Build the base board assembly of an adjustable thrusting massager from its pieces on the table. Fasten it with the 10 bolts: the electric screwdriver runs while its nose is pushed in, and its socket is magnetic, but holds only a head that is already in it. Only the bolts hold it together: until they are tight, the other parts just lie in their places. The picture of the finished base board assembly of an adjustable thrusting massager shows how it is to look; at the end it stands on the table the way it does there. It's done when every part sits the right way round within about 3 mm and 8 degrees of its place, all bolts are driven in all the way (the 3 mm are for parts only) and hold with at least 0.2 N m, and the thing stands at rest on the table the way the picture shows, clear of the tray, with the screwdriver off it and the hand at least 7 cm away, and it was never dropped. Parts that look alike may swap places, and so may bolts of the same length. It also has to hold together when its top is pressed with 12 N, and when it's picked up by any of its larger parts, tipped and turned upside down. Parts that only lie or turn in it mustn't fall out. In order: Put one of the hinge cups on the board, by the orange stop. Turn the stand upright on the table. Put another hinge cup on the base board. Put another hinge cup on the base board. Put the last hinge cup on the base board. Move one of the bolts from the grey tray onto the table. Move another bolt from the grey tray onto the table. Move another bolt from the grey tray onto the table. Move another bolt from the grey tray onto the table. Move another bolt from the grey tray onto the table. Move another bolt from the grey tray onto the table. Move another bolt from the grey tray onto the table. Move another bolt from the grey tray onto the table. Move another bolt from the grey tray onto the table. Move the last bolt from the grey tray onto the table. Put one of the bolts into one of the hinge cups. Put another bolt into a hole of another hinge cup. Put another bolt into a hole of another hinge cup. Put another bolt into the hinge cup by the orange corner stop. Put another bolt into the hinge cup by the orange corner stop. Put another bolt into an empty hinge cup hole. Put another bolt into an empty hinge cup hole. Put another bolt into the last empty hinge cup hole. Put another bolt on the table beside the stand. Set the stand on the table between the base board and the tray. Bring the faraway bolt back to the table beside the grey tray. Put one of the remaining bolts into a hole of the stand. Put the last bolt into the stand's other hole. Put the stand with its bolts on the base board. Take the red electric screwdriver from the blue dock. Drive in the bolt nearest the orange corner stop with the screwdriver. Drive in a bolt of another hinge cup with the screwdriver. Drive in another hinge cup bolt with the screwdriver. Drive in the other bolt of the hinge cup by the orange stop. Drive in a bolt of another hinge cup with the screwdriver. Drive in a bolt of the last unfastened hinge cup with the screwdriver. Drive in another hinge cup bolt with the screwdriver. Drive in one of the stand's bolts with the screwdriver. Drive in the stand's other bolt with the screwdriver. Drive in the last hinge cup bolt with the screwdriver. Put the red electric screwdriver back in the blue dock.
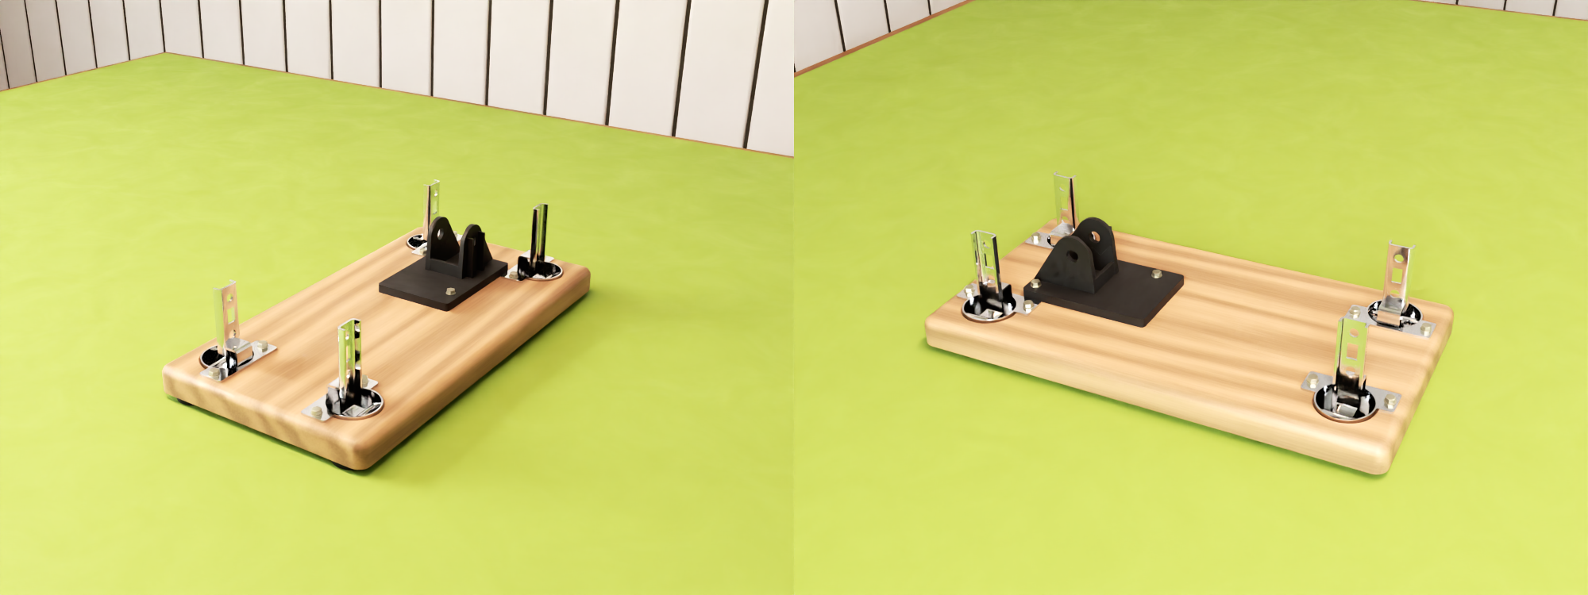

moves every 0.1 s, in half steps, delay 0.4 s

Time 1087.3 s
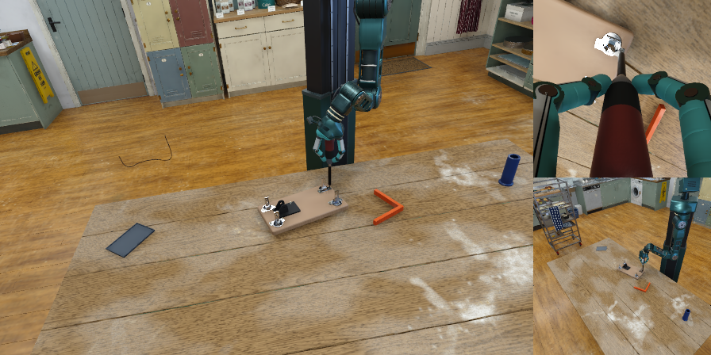C534 R545673535497600503597502525024t500479652i517510652m482510652e592642591

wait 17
R500500500
hold
R500500500
R500500500
R500500500
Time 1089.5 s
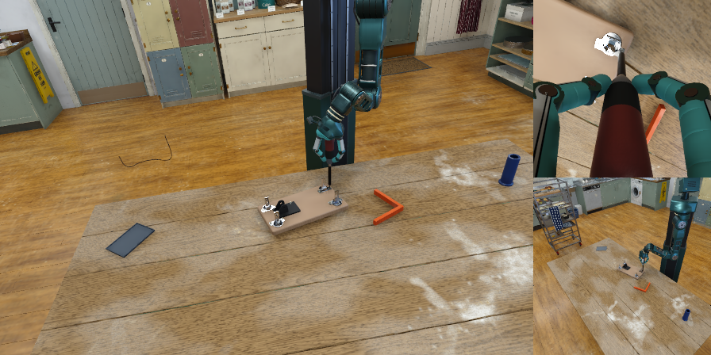C534 R545673535497600503597502525024t500479652i517510652m482510652e592642591

R500500500
R500500500
R500502500
hold
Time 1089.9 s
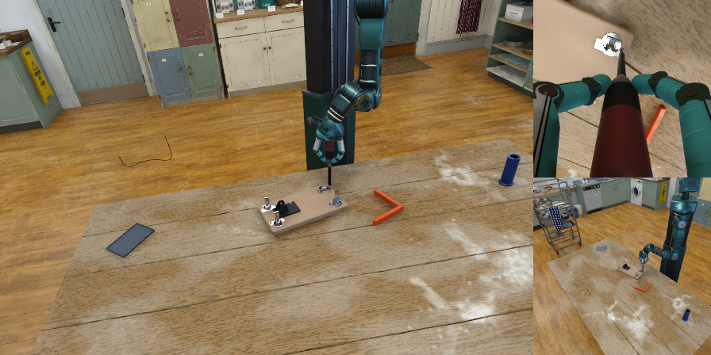C534 R545673535497600503597502525024t500479652i517510652m482510652e592642591

hold
hold
hold
hold
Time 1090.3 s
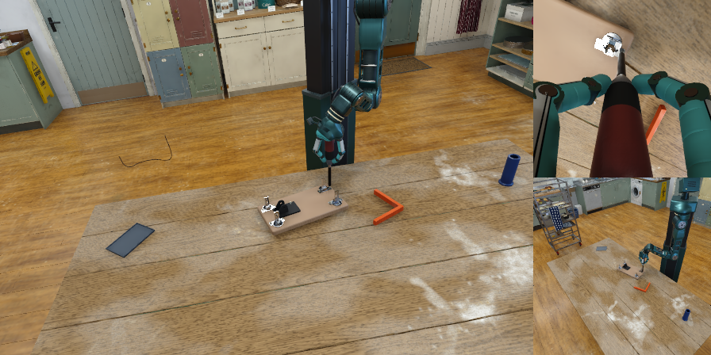C534 R545674535497600503597502525024t500479652i517510652m482510652e592642591

hold
hold
hold
hold
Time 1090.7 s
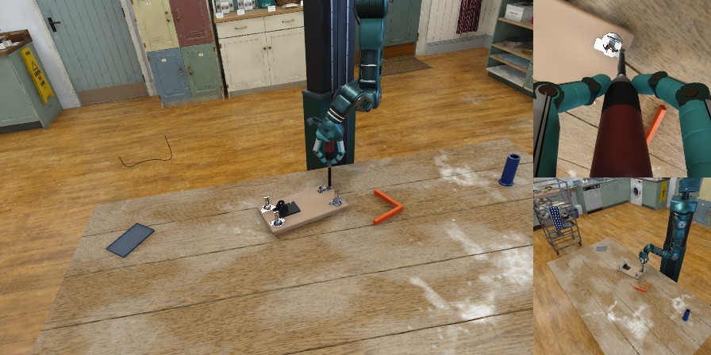C534 R545674535497600503597502525024t500479652i517510652m482510652e592642591

hold
hold
hold
hold
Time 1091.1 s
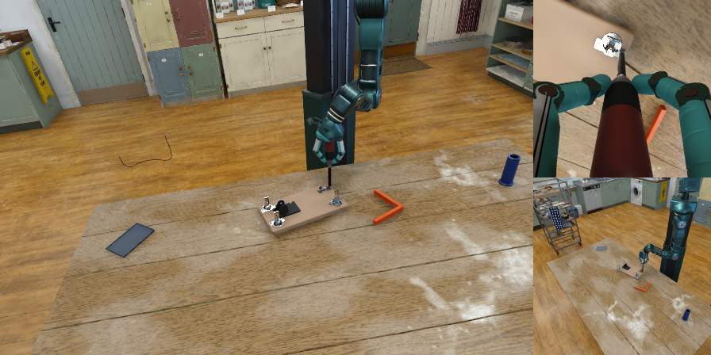C534 R545674535497600503597502525024t500479652i517510652m482510652e592642591

hold
hold
hold
hold
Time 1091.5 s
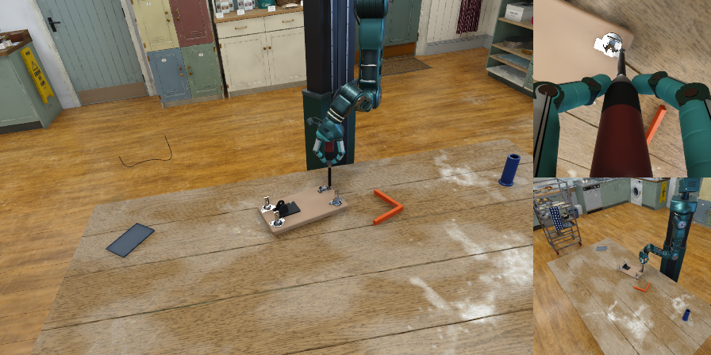C534 R545674535497600503597502525024t500479652i517510652m482510652e592642591

hold
hold
hold
hold
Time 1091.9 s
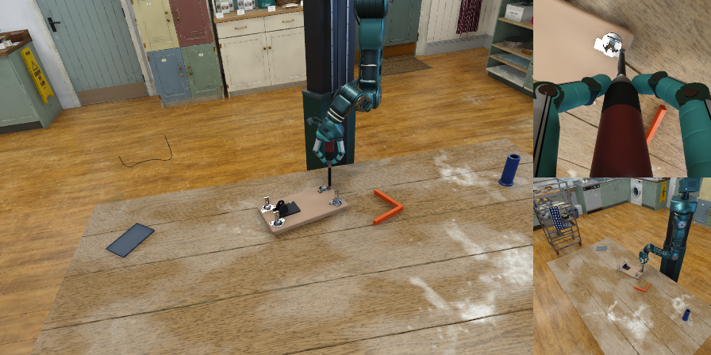C534 R545674535497600503597502525024t500479652i517510652m482510652e592642591

hold
hold
hold
hold
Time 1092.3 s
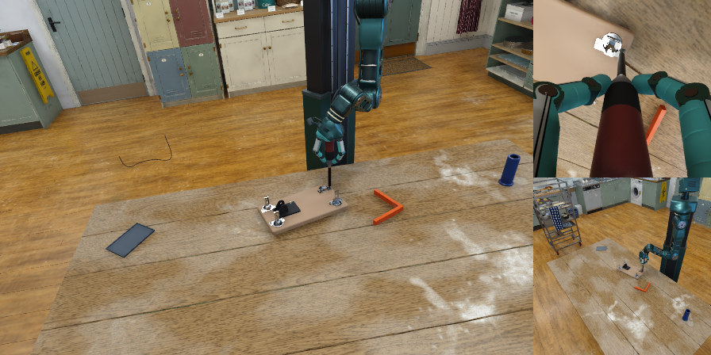C534 R545674535497600503597502525024t500479652i517510652m482510652e592642591

hold
hold
hold
hold
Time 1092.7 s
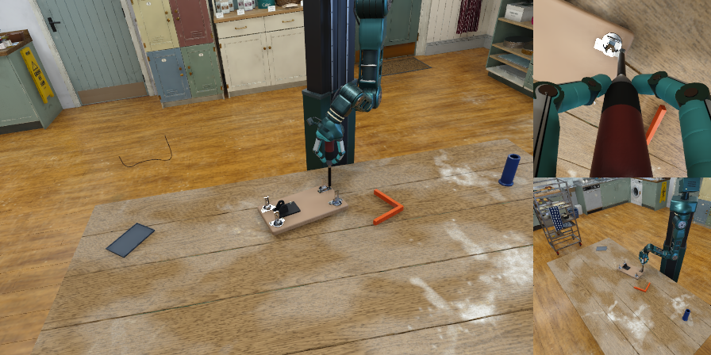C534 R545674535497600503597502525024t500479652i517510652m482510652e592642591

hold
hold
hold
hold
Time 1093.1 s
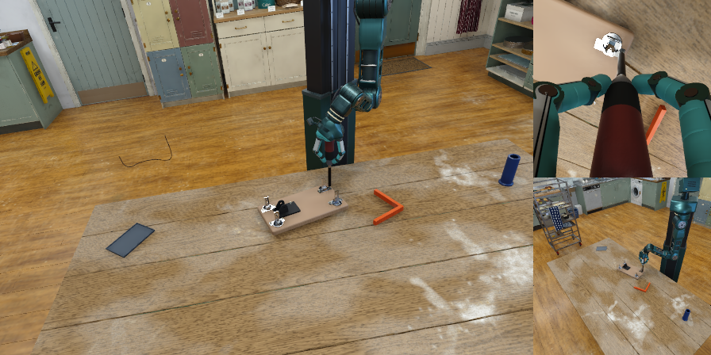C534 R545674535497600503597502525024t500479652i517510652m482510652e592642591

hold
hold
hold
hold
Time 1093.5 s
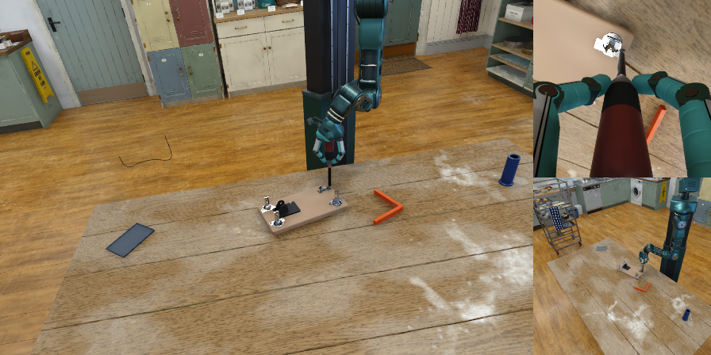C534 R545674535497600503597502525024t500479652i517510652m482510652e592642591

hold
hold
hold
hold
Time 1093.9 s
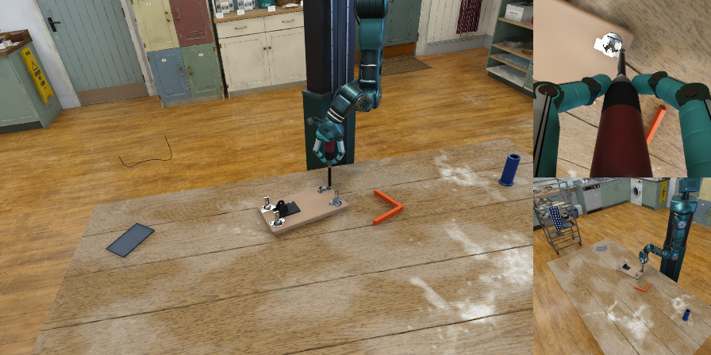C534 R545674535497600503597502525024t500479652i517510652m482510652e592642591

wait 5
R500500500
R500502500
R500502500
R500502500
R500502500
R500502500
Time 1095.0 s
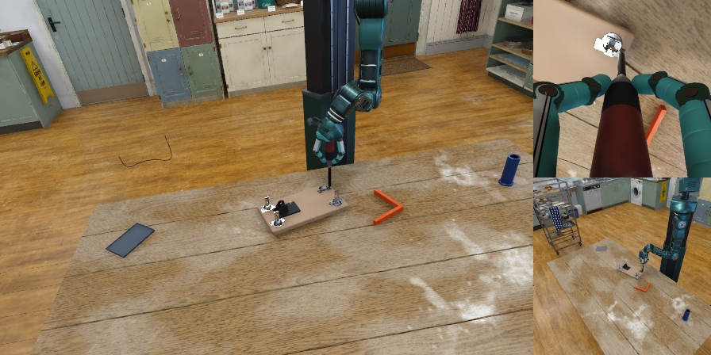C534 R545674535497600503597502525024t500479652i517510652m482510652e592642591

R500502500
R500502500
R501502502
hold
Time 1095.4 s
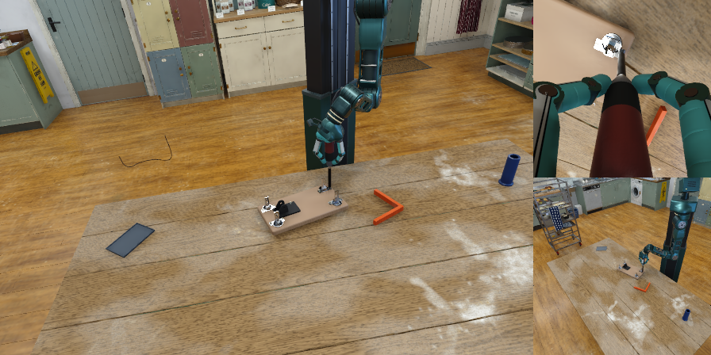C534 R545675535497600503597502525024t500479652i517510652m482510652e592642592

R500504500
hold
R500502500
hold
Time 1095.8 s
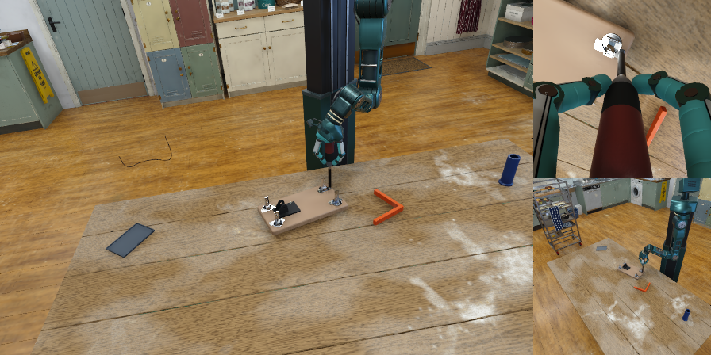C534 R545676535497600503597502525024t500479652i517510651m482510652e592642592

hold
hold
hold
hold
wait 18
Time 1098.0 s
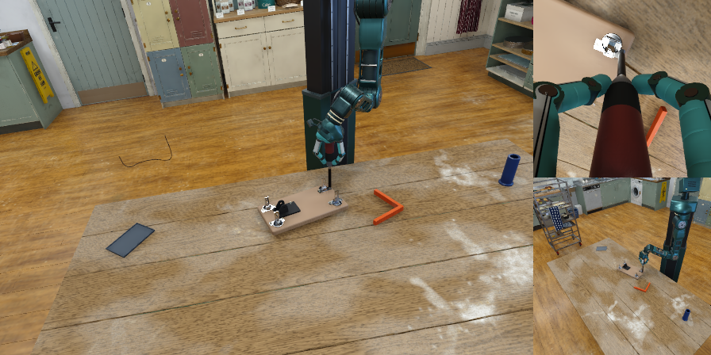C534 R545676535497600503597502525024t500480652i517510651m482510652e592642592

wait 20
R500506500
R500508500
R500508500
R500508500
R500508500
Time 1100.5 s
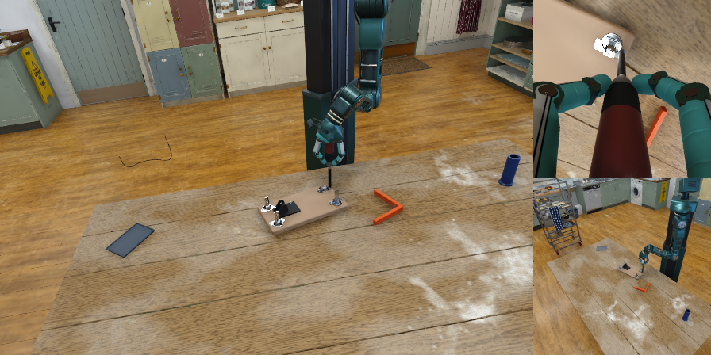C534 R545676535497600503597502525024t500479652i517510651m482510652e592642592

R501508502
R501510502
hold
hold
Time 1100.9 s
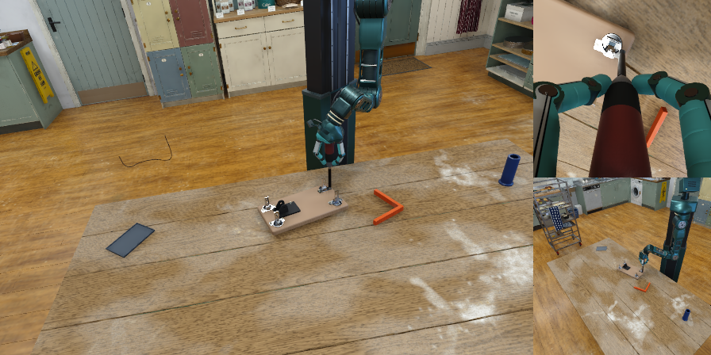C534 R545676535497600503597502525024t500480652i517510651m482510652e592642592

R500510500
hold
hold
hold
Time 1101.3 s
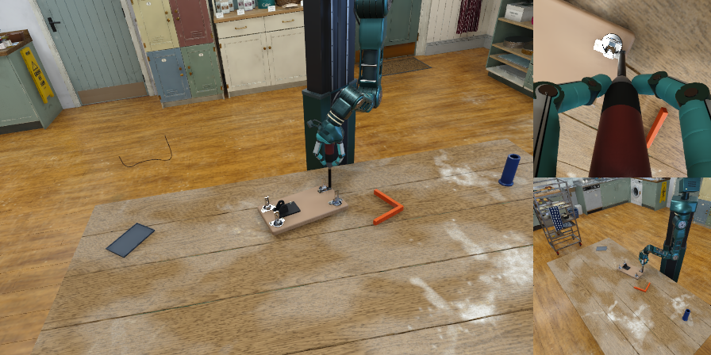C534 R545677535497600503597502525024t500480652i517510651m482510652e592642592

R501510502
hold
hold
R500510500
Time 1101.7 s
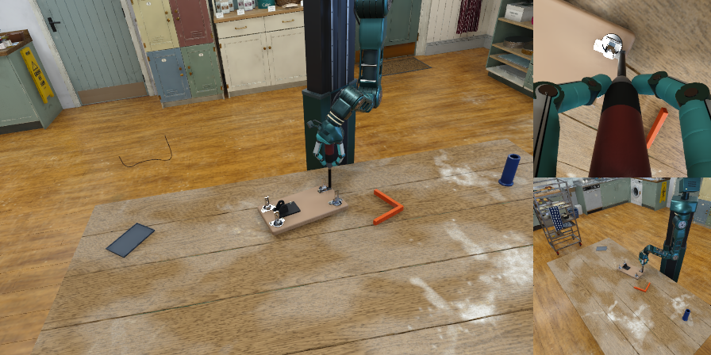C534 R545677535497600503597502525024t500480652i517510651m482510652e592642592

hold
hold
R501510502
hold
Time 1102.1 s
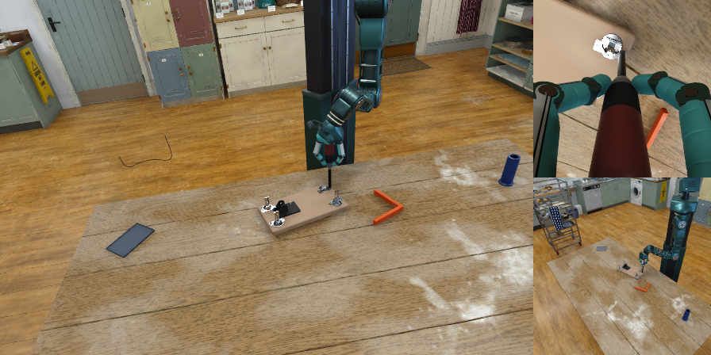C534 R545677535497600503597502525024t500480652i517510651m482510652e593642593

hold
R500510500
hold
R500510500
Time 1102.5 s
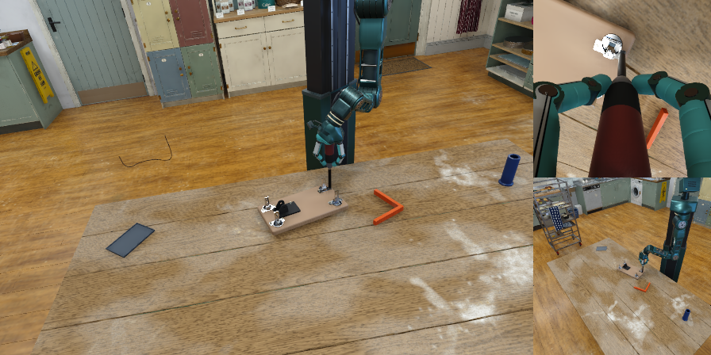C534 R545677535497600503597502525024t500480652i517510651m482510652e592642593

hold
R501510502
hold
hold
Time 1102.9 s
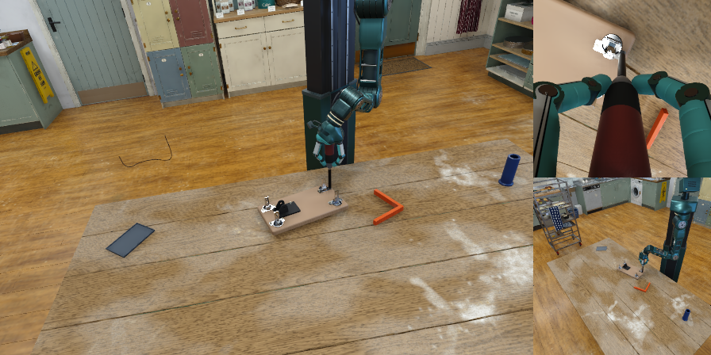C534 R545677535497600503597502525024t500480652i517510651m482510652e592642593

R500510500
hold
R500510500
hold
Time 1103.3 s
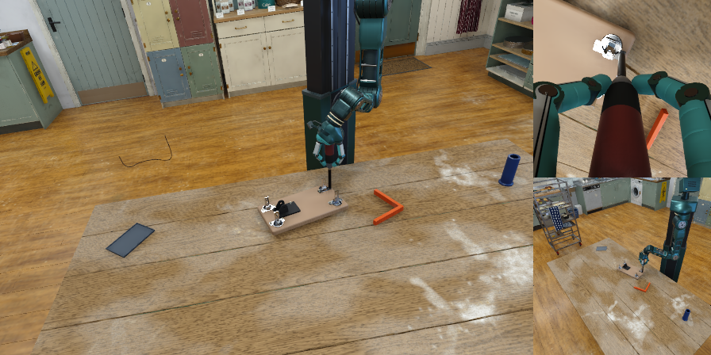C534 R545678535497600503597502525024t500480652i517510651m482510652e593642593

R501512502
hold
R500510500
hold
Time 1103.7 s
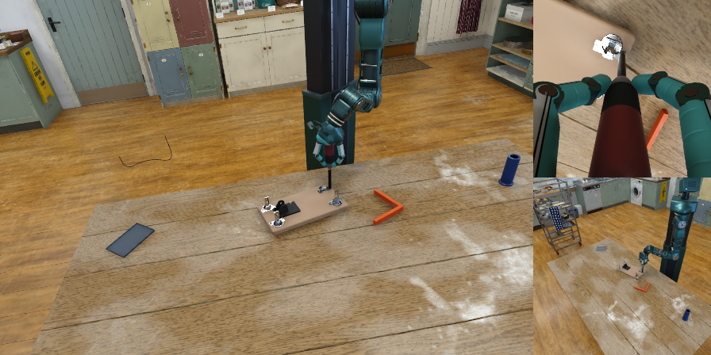C534 R545678535497600503597502525024t500480652i517510651m482510652e593642593

hold
hold
hold
hold
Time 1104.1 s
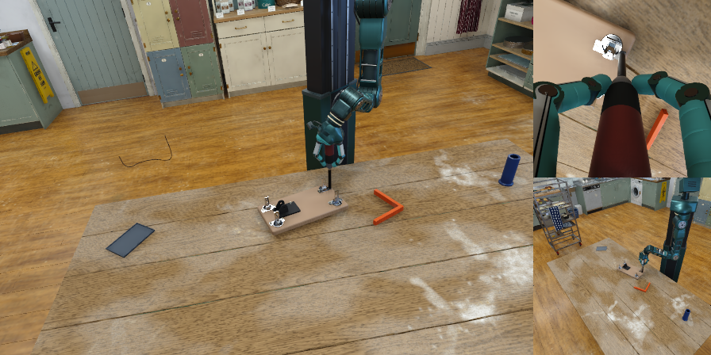C534 R545678535497600502597502525024t500479652i517510651m482510652e593642593

hold
hold
hold
R501504502
R501500502
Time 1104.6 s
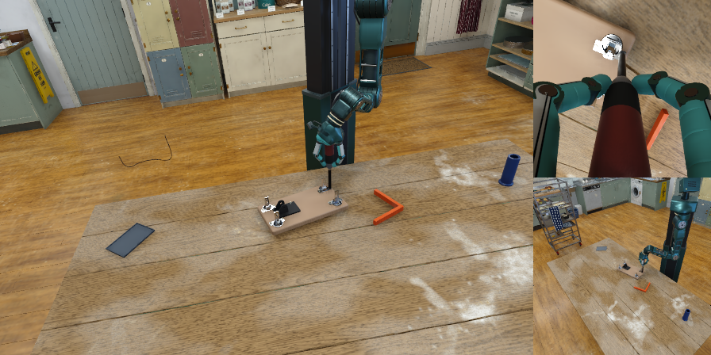C534 R545678535497600503597502525024t500479652i517510651m482510652e593642593

R500498500
R500496500
R501496502
R500494500
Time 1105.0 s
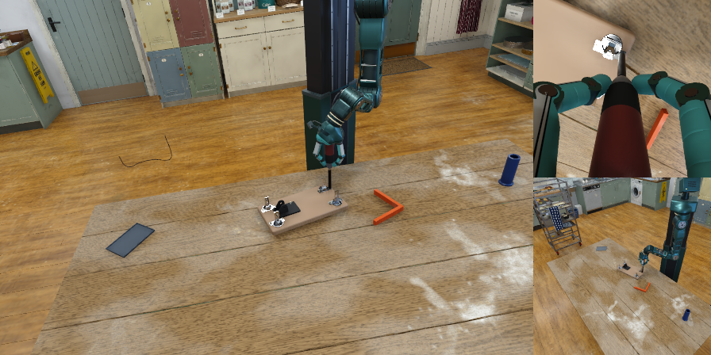C534 R545677535497600503597502525024t500479652i517510651m482510652e593642593

R498492501
R498488501
R501486502
R500488500
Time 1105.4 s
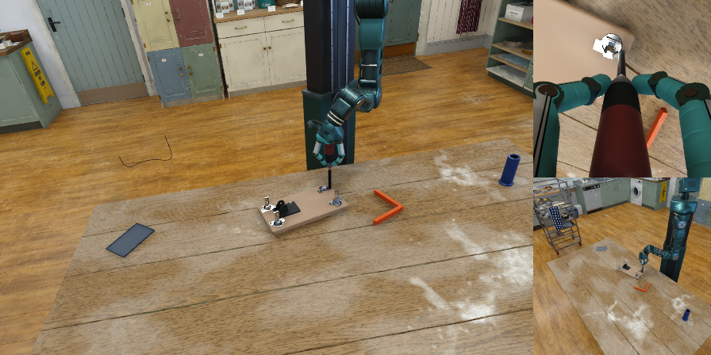C534 R545677535497600503597502525024t500479652i517510651m482510652e592643592

R500492500
hold
hold
hold
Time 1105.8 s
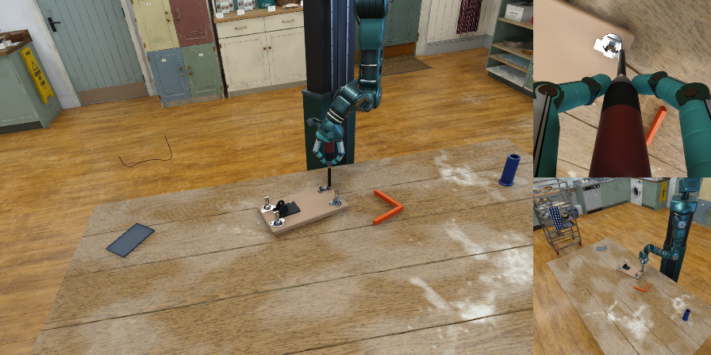C534 R545675535497600503597502525024t500479652i517510651m482510652e592642592

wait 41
R500496500
R500486500
R501472502
R501458502
R498452501
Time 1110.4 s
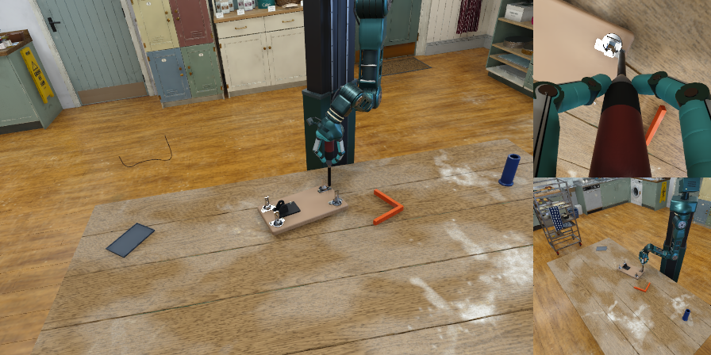C534 R545674535497600503597502525024t500479652i517510651m482510652e592642591

R493454498
R483462491
R467476481499498498500
R460490477
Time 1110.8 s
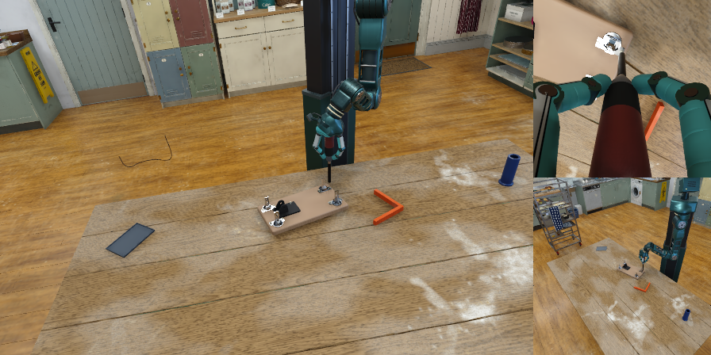C534 R545669535497600503597502525024t500479652i517510651m482510652e591642590

R465504479498500501500
R477518486498500501500
R490524495
R498526499
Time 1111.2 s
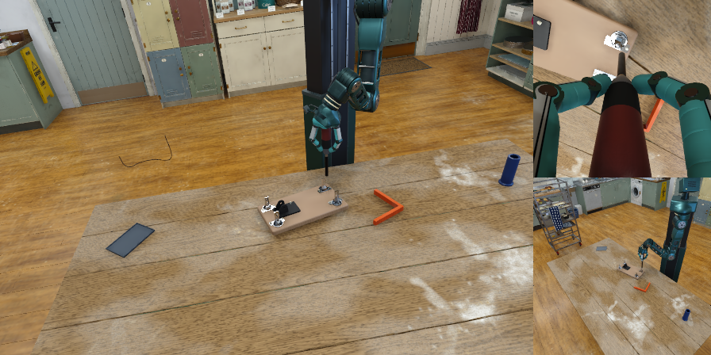C534 R541661533498600503597502526024t500479652i517510651m482510652e587642582

R500530500
R500528500
R500520500
R500510500
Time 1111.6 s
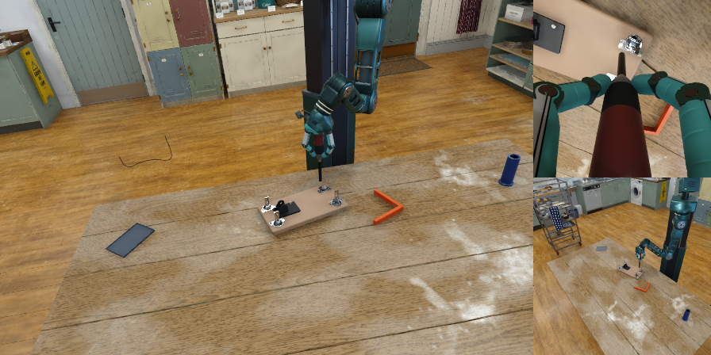C534 R536664530498600502597501526024t500479652i517510651m482510652e585642580

hold
hold
hold
hold
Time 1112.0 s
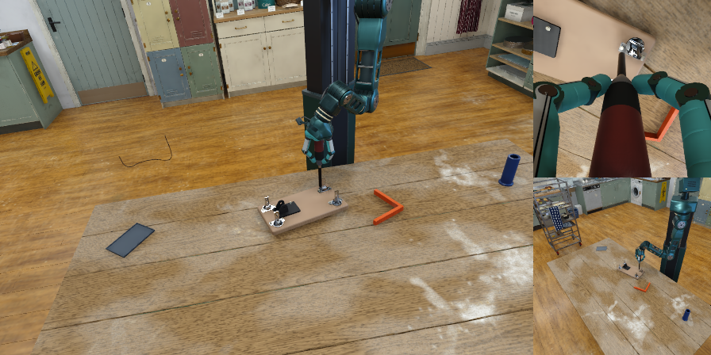C534 R536670530498600502597501526024t500479652i517510651m482510652e586642583

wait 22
R497504503
R492514509
R493516511
R497510505
R500506500
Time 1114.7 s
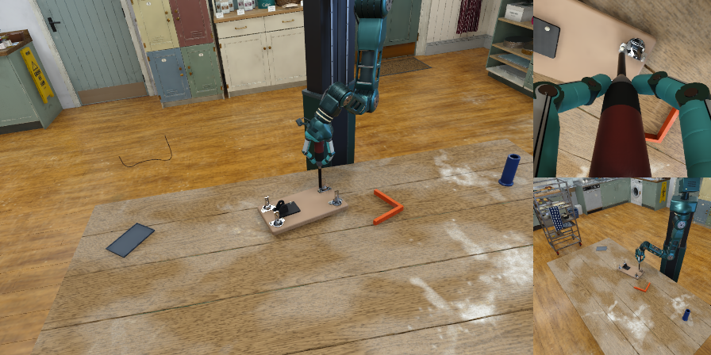C534 R535671530498600502597502526024t500479652i517510651m482510652e587642583

R501504498
R502504499
R500504500
R500504500
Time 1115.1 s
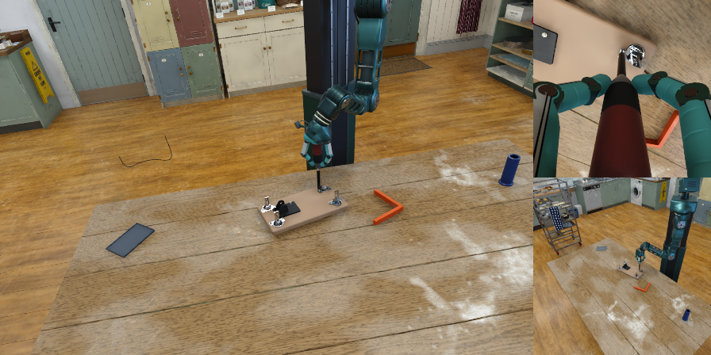C534 R534674531498600502597501526024t500479652i517510651m482510652e587642585

R500506500
hold
hold
hold
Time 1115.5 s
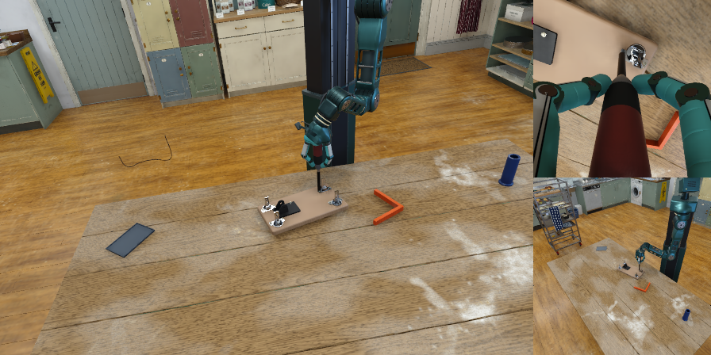C534 R534675531498600502597502526024t500479652i517510651m482510652e588642585

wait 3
R501506502
R501508502
R502508499
R500508500
R500508500
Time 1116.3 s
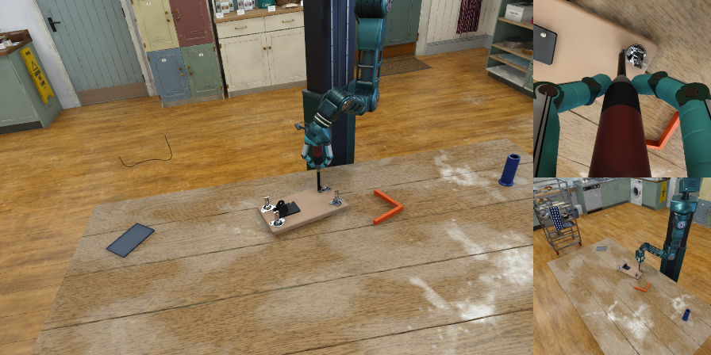C534 R534675531498600502597502526024t500479652i517510651m482510652e588642585

R501510502
hold
hold
R500510500
